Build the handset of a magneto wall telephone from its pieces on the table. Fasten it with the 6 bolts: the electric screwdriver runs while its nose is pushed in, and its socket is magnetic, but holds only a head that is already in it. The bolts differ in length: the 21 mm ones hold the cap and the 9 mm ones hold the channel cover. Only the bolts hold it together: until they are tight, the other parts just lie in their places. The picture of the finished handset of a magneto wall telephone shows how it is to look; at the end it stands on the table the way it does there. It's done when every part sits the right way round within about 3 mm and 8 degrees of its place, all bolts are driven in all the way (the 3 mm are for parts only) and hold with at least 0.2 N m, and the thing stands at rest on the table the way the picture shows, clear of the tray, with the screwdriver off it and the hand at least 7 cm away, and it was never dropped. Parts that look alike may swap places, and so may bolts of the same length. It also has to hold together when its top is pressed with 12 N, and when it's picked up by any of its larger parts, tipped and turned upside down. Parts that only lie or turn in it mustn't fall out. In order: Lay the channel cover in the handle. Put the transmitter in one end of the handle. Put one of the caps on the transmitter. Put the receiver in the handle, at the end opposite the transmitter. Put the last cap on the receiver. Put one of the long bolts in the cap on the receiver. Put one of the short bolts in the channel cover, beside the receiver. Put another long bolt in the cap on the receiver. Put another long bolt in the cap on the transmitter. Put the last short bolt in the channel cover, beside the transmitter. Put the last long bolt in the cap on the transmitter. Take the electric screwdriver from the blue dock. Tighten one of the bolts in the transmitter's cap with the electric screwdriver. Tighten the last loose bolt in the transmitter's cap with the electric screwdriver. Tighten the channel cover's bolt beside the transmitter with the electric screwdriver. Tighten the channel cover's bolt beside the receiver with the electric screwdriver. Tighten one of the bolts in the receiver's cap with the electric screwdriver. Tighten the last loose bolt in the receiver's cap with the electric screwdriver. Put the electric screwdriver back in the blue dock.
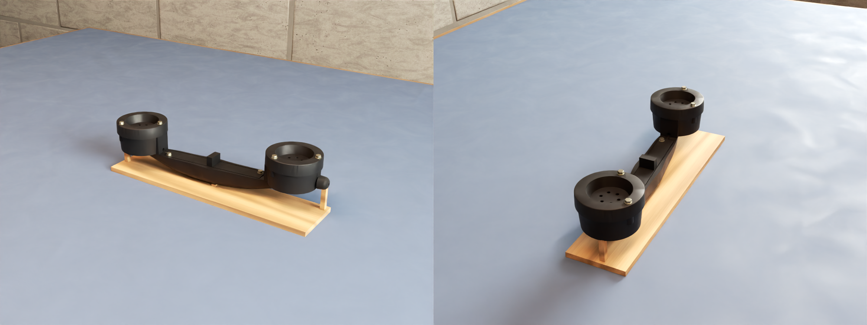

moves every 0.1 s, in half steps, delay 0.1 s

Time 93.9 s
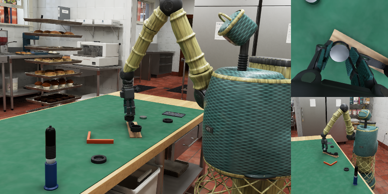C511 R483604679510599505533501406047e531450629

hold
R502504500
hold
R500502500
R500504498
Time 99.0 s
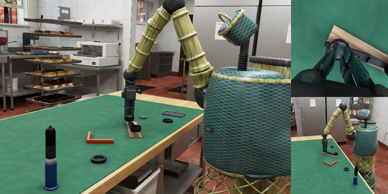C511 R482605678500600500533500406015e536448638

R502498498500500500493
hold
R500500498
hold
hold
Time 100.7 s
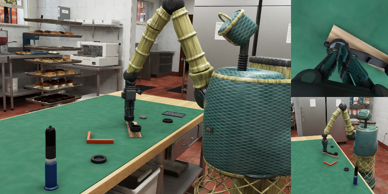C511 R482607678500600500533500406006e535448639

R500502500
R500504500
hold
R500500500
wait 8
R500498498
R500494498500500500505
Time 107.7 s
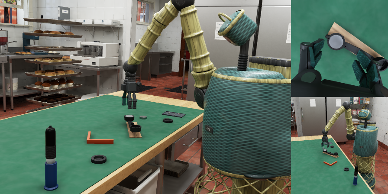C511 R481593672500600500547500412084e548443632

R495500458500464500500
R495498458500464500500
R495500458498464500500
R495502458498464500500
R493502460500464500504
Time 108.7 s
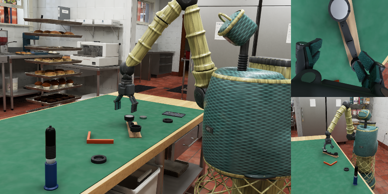C511 R478594650500600500593500463092e551442636

R495502458498464500504
R495504460498464500500
R497504460500464500500
R495504458500464500500
R495502458498464500500
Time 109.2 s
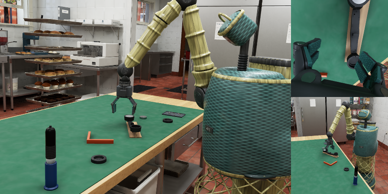C511 R476595639500600501600500497096e550442638

R495504460498466500500
R495504460498466500505e487502518
R493502458500464500500
R493502460500464500500
R493506460498464500500
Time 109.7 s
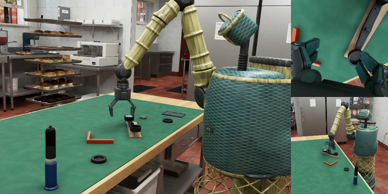C511 R474596627500600501595499531101e546443640

R495504458498464500504
R495504460500464500500
R495504460500464500500e484508513
R495504462500466500500
R495504462498466500500
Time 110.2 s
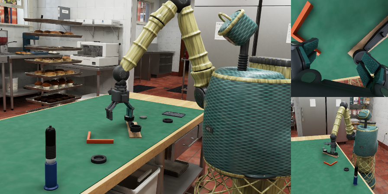C511 R473597616500600501579499562106e542445642

R495502458498464500500
R495504458500464500500
R495506460500464500500
R495506460498464500500
R495506460498464500500e472512511
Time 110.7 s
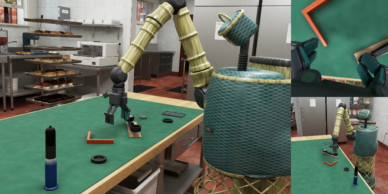C511 R471599605501600501553499585106e536448643

R495506460500466500500
R495508458500466500500
R494506456498464500500
R495504460498464500500
R497506460500464500500e474514505
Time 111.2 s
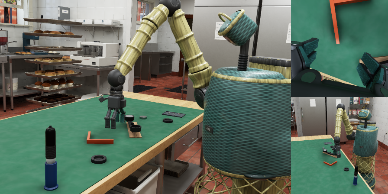C511 R470600594501600500521500598106e529451643

R497506458500464502500
R495508458498464500500
R495508460498464500500
R495510460500466502500
R495506458500466504500
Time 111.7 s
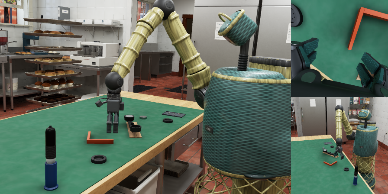C511 R468603583500600500486500599106e521456642

R497506458498464504500
R497508462496464504500e474516503
R495508462496464504500
R495508460496466506500
R493506460494466508500
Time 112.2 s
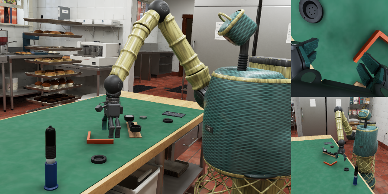C511 R467605572496600498454500589106e515459640

R493504462492466510500
R493506464490468512500
R495508464488468512500
R495508460488470512500e486512506
R493508458484472513500
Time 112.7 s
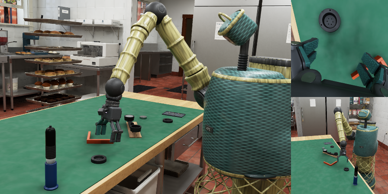C511 R465607561488599488428500570106e512462640

R490510450482476515500
R492514440479482517500
R494514442478488515500
R495510460484492511500
R497504480490496506500
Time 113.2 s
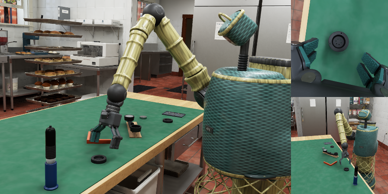C511 R463610547479593469417500555106e511464632

R500502492
hold
hold
hold
hold
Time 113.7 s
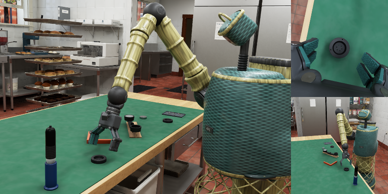C511 R462611546478591466416500554106e512463630

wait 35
R500498498500498500500
R500500498504494498500
R498502496508490496490
R494502494514484494500
R494500490518480491484
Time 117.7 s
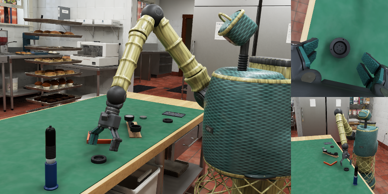C511 R462611545482593469413500549102e505468636

R496502490520478489500
R496504490520476489497e449550520
R496504490522474491500
R496504490522474493500
R498504490522476493500
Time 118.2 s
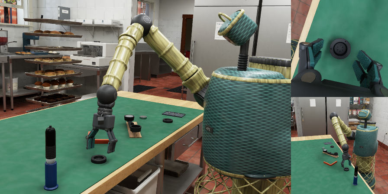C511 R460611543496599485404500528086e494480639

R498508490520480495500
R496512492516484497500
R496516494512488500500
R498520498
R498524500
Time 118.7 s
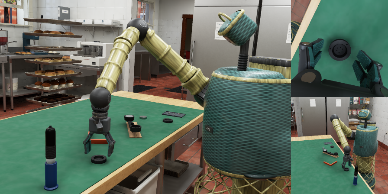C511 R459615540500600500401500513086e491484630

R500522500e490514496
R502518500
R502512500
R500508500
hold
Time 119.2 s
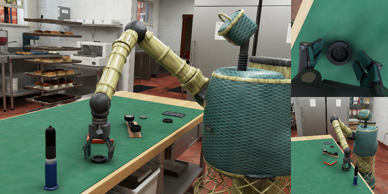C511 R459620541500600500401500513086e489486629

hold
hold
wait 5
R500500500500500500460
R500500500500500500460
R500500500500500500460
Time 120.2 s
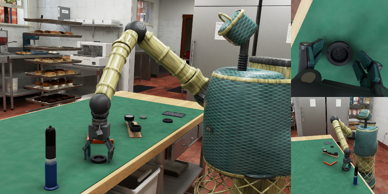C511 R459620541500600500401500513078e489486629

R500500500500500500460
R500500500500500500490
R502500500500500500490
R502500500500500500490
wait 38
R500496500
R500488500
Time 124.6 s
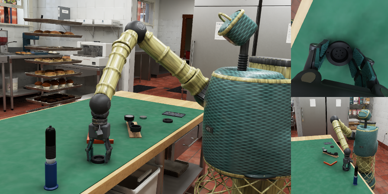C511 R459620541500600500401500513064e489486629

R500478502500502500500
R500470508500508500500
R499468518500516500500
R499474528500524500500
R501482536500532500500
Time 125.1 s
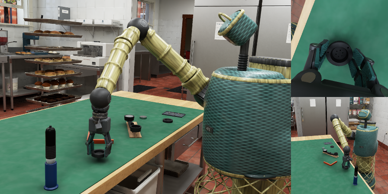C511 R459613545500600500403500524064e493481633

R503488538502536500500
R503490538502536500500e519478517
R503492538500536498500
R501490540500538498500
R501490538500538500500
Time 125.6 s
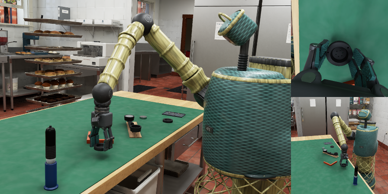C511 R460610555501600500418501557064e498474638

R503490538502536500500
R501492540502536500500
R501492540500536500500
R503492538500536500500
R503490538502536500500
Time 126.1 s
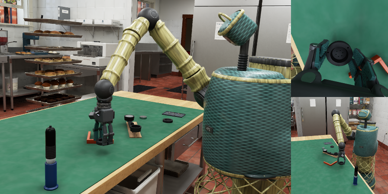C511 R460608566500600499442501582064e506467641

R501492540502536500500e524480509
R499490542500538500500
R501492542500538500500
R503490540502536500500
R501490540502536500500
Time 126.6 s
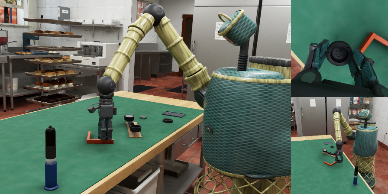C511 R461606578500600500474500597064e513462643

R499490542500536500500
R501494540500536500500e520484509
R503494538502536500500
R503494538502536500500
R501492538500538500500
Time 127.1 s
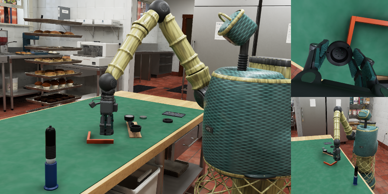C511 R461604589500600500509500600064e519457644

R501492540500538500500
R503494540502536500500
R503494540502536500500
R501494540500536500500e520488505
R501494540500536500500
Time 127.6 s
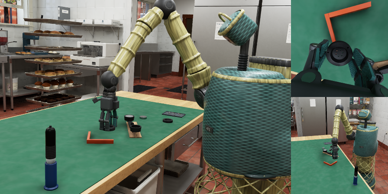C511 R462602600500600500544500590064e526453645

R499494540502536500500
R499492540502536500500
R501492540500536500500
R501494540500538500500e518490501
R501492540502538500500
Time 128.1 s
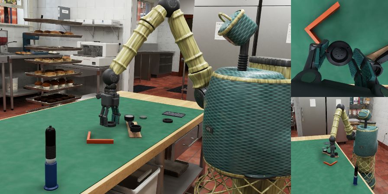C511 R461601611500600500573500569064e531450644

R501492540502536500500
R501494540500536500500
R501496542500536500500
R501494542502536500500
R503494540502536500500
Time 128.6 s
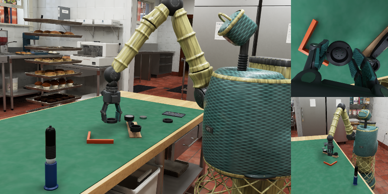C511 R462599623500600500592500539064e535448643

R503494540500536500500e512494498
R503496542500538500500
R503496540502538500500
R503494538502536500500
R503494538502536500500e508496498
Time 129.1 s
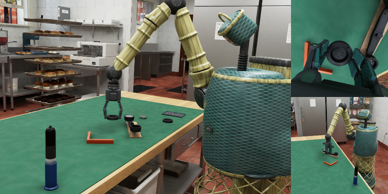C511 R463598634501600500600499505064e538447641

R501496540500536500500
R501498540500536500500
R501496538502536500500
R501494540502536500500
R501494540500536500500
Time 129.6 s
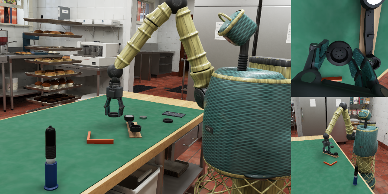C511 R463597645501600500595499470064e539446639

R501496540500538500500
R501496540502538500500
R499496538502536500500
R501496540500536502500
R503498542500536500500
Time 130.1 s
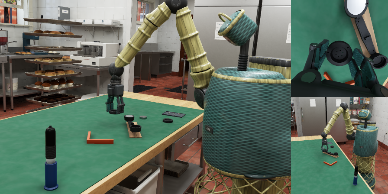C511 R463596656500600500579500438064e539446637

R503498542502536500500
R501500540502536500500e490504494
R501498540500536500500
R501498540500538500500
R501500538502538500500
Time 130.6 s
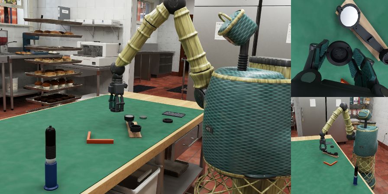C511 R464596668500600499552499415064e536448635

R501500536502536500500
R501500538500534500500
R501498536500530500500
R501500526502524500500
R500500514502514500500
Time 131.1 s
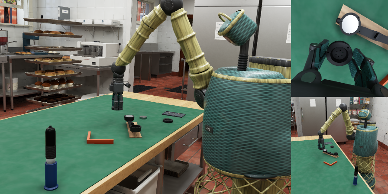C511 R464596677500600500524500403064e532450633

R500498506500506500500
hold
hold
hold
hold
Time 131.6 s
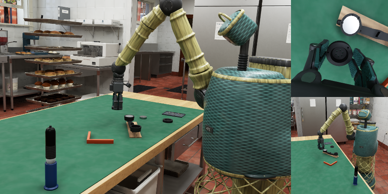C511 R464596678500600500521500402064e532450633

R502500500
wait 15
R504500500
R512502500
R524508499
R536512501
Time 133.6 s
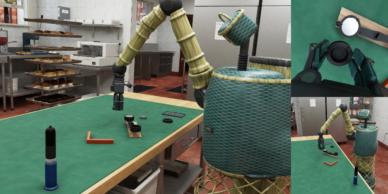C511 R466597678501600500522500402064e533449633

R542514503502500500500e516492509
R546516502
R548516502502500498500
R546516500
R538516501
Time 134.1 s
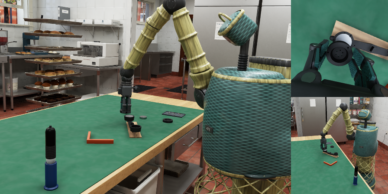C511 R479601679501600501522501402064e536447635

R526516501
R514512502
R506508500
R502504500
hold
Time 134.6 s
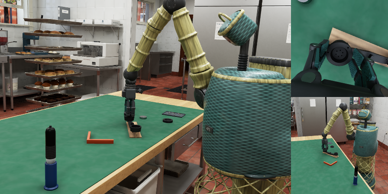C511 R483605679501600501522501402064e536448637

R500500500
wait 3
R500502500
R502506500
hold
R502502498
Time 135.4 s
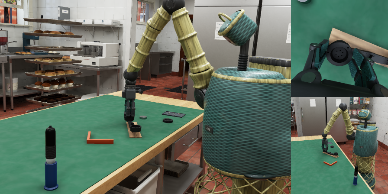C511 R483606679501600501522501402064e535448637

R502502498
R500504500
R500504500
R500498500
R502498500
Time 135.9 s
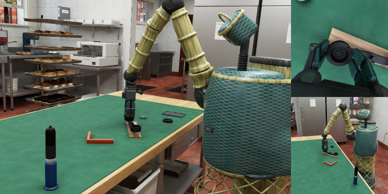C511 R483606679501600501522501402064e535448638

hold
hold
hold
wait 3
R500500500500498500500
R500502500500496500500
